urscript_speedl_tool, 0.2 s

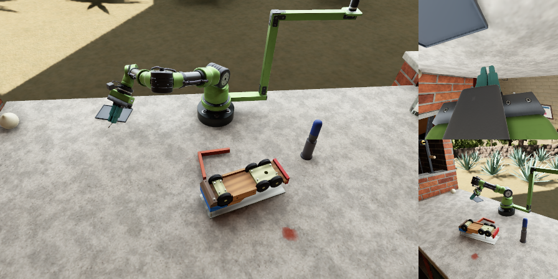R -406 861 957, -40 70 -60, 89 14 -43, 6. Camera 1685, 0 71 70, 100 -1 0

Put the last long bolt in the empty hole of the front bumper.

speedl(in_tool([-0.141, 0.185, 0.060, -0.63, -0.04, -0.94]), a=5)
rq_move(255)
